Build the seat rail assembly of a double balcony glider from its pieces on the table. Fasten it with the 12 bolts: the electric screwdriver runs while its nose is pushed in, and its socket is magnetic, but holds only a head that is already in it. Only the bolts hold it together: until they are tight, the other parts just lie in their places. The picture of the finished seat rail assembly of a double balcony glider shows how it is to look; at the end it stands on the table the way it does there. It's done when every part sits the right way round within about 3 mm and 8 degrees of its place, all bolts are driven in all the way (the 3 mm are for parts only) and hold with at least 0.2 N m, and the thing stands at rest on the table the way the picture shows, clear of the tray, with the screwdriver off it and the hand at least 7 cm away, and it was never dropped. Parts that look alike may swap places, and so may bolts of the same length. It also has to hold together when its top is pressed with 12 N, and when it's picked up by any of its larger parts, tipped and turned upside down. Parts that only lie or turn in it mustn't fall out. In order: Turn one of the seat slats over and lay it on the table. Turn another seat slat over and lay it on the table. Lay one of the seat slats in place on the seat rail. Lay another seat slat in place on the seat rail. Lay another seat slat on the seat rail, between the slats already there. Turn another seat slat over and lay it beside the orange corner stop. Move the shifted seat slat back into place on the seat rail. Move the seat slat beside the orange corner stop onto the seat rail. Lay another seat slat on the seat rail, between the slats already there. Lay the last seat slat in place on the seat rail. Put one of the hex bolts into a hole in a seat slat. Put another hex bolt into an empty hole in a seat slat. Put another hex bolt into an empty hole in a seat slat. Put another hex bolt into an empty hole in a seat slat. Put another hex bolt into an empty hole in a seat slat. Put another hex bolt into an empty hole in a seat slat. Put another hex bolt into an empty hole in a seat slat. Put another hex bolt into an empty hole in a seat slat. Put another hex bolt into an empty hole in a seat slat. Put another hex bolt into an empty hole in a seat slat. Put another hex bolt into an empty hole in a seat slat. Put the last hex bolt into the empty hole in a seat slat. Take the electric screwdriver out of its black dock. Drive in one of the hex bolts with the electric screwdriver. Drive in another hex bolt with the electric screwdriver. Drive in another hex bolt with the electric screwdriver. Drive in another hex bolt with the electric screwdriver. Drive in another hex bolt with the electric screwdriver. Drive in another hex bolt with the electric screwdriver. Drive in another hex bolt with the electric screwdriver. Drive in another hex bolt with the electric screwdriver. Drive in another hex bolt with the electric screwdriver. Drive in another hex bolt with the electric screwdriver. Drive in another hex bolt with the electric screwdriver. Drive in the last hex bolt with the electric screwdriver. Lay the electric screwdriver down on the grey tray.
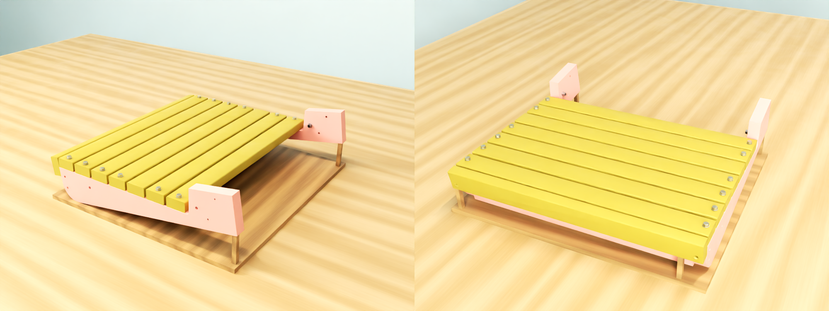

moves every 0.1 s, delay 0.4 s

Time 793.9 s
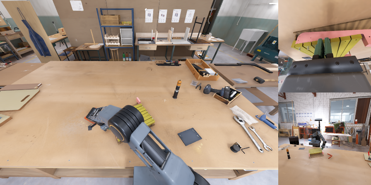C540 R452672352530594517452500588006e493579300

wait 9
R500500501
hold
hold
hold
hold
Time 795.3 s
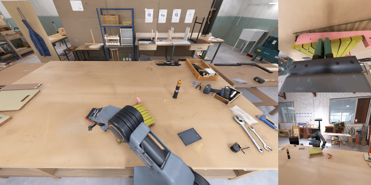C540 R452673352530594517452500588006e492579300

hold
hold
hold
hold
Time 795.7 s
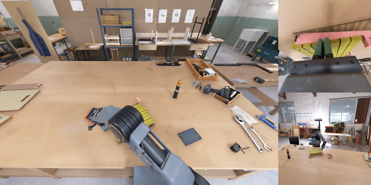C540 R452673353530594517452500588006e492579301

hold
hold
hold
hold
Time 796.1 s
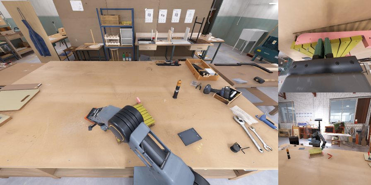C540 R452673353530594517452500588006e492579301

hold
hold
hold
hold
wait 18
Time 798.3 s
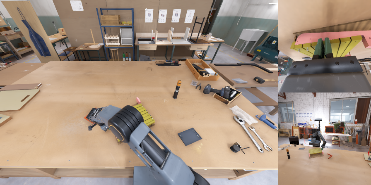C540 R452673353530594517452500588006e492579301

R500500500500499501514
R500500500500499501505
R500500500500500500500
hold
hold
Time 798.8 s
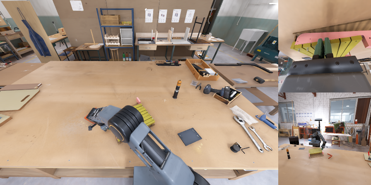C540 R452673353530594517451499587006e493579301

hold
R501499500
R501495500
R503490501500500500506
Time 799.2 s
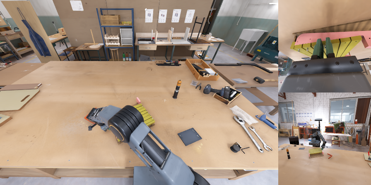C540 R452673353530594517451499587011e493579301

R508481500499499498500
R516474499497496496500
R528472498493493494500
R538475497489491492500
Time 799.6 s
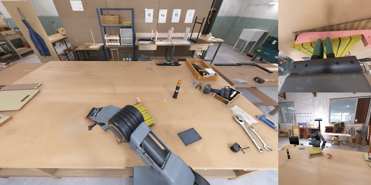C540 R453671353530594517451499587011e493578300

R545480497486488490500
R549485496483487489500
R551491496481487490500
R551496496480487491500
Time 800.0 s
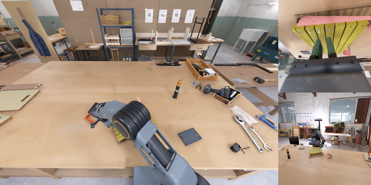C540 R464660352536593511444512582017e500569299

R551499495480488493500
R551502495479489495500
R551505495478489497500
R551507495477489498500
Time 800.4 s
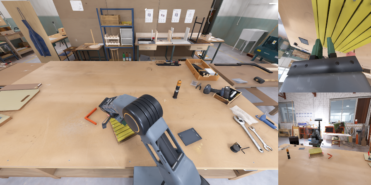C540 R483655350547588497434537565017e506565300

R550507496477490499500
R550508496477491501500
R549509496477492503500
R548510496477492505500
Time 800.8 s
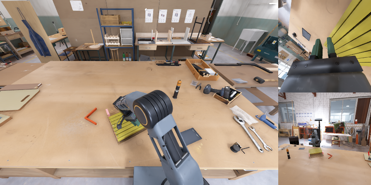C540 R505656348554582479427558537017e514563303

R547512496477493506500
R548513495478494507500
R548514494478494509500
R548514495478494511500
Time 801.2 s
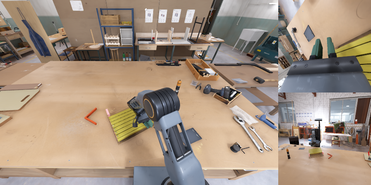C540 R529660346555571457421562502017e524565312

R547514496478495512500
R547514497478496514500
R546514497479497515500
R545514498481497515500
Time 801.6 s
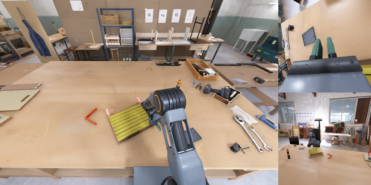C540 R550666344550561439415546476017e534571320

R543515497484498514500
R539515497488499511500
R530515498493499507500
R519514499496499503500
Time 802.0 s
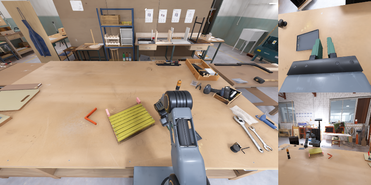C540 R568672342542551425409520463017e544579326

R508511499
R502507500
R500503500
hold
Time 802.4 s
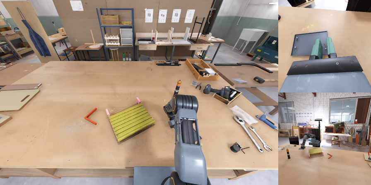C540 R583678341536544418408500460017e556589330

hold
hold
hold
hold
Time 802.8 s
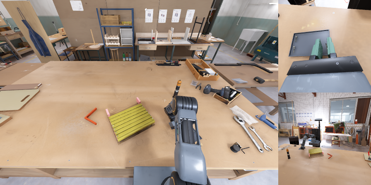C540 R584681341536543417408500460017e557592331

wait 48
R500498500
R500494500501500500500
R501490500502500501540
R504485499504501502540
R507480499508501503540
R511476498513502505540
R514474498518503508540
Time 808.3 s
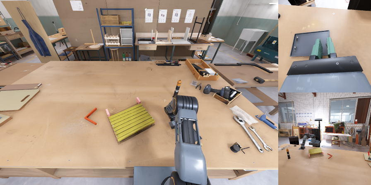C540 R584679341536544418408500460017e557589330

R517476498521503509540
R519479498522503508540
R517485498519503507540
R514491498515502507539
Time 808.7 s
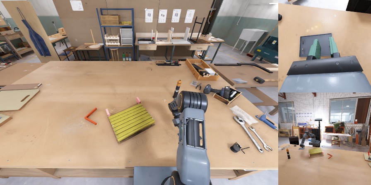C540 R588669340529562427407500463036e560575321

R510496499511501505500
R506499500507501503500
R503501500503501501500
hold
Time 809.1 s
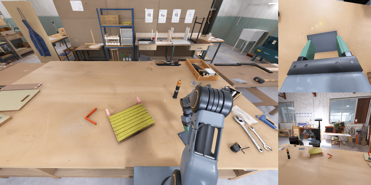C540 R596662339519583447406500466072e564562308

hold
hold
hold
hold
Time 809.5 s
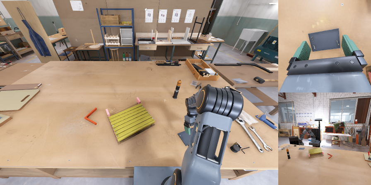C540 R597662339516587452405499467093e565560306

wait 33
R500500500500502501460
R500499500501505502460
R501498501501511503460
R502497502501518506500
R501498502502523508500
R501500502502526508460
R501502502501527508460
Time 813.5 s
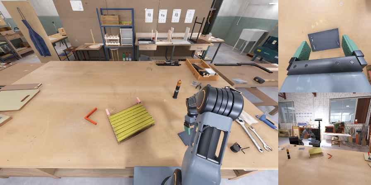C540 R597662339513587452404498471093e566560306

R502502503501528508460
R502502504500528508460
R501503504500527508463
R502504504500527508500
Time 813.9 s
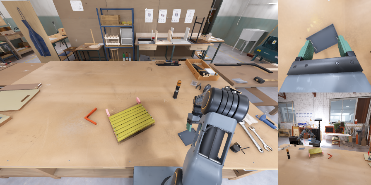C540 R598661340489588454401489502068e571562306

R503503504500528508500
R503503504499528508500
R503504505499528509500
R503505505498528509500
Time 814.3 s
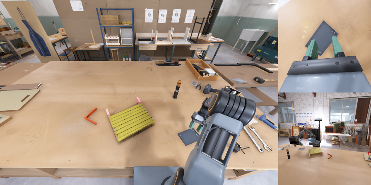C540 R598663341461585465412478542037e579566305

R504505506498528509500
R504505506498528509500
R504506505498528509500
R504506505498528509500
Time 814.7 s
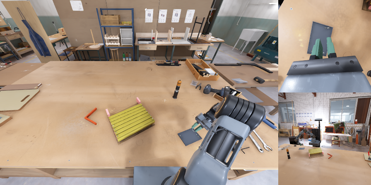C540 R600664343440579485441469575016e586569303

R505505505498527509500
R505505505497527509500
R505506505497527510500
R506506505498527510500
